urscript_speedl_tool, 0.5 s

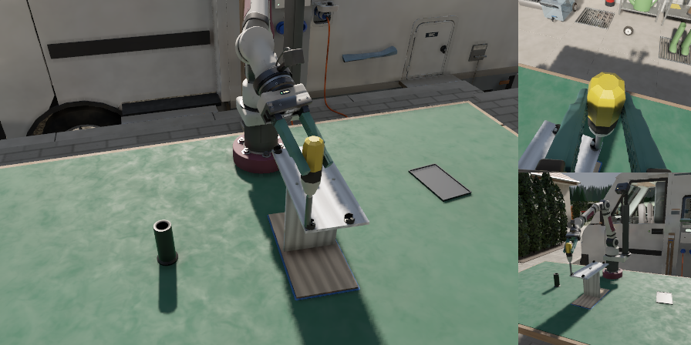R 90 405 594, 40 53 -74, -88 1 -47, 33. Camera 745, 0 58 81, 100 0 0

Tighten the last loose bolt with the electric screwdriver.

speedl(in_tool([0.020, -0.001, -0.012, 0.07, 0.00, -0.04]), a=5)
rq_move(255)
